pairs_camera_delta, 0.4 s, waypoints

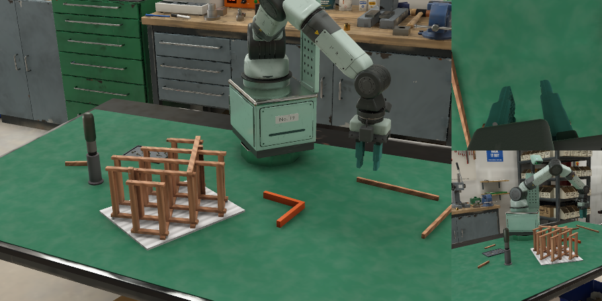R 371 34 1736, 4 92 40, -89 -15 42, 33. Camera 896, -3 -92 -40

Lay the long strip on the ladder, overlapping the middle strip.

position x=+165 y=+20 z=+15 rotation rx=-0.1 ry=+7.3 rz=+2.7
